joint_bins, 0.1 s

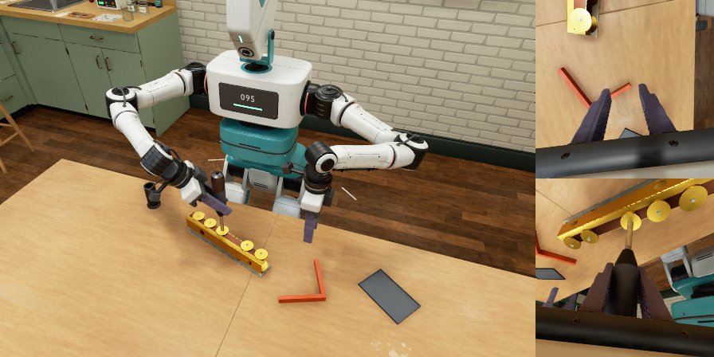R joints 96 19 -97 75 -47 77 101, 432 40 165, -39 48 -79, -77 -63 0, 37. L joints 80 62 -69 111 -90 103 -41, 421 300 144, 0 0 -100, -100 0 0, 45. Torso joints 291. Base. Camera 1102 401 895, -73 -25 -64, -34 94 2

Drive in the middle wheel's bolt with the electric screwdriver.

128 128 128 128 128 128 128 53 128 128 128 128 128 128 128 90 128 128 128 128
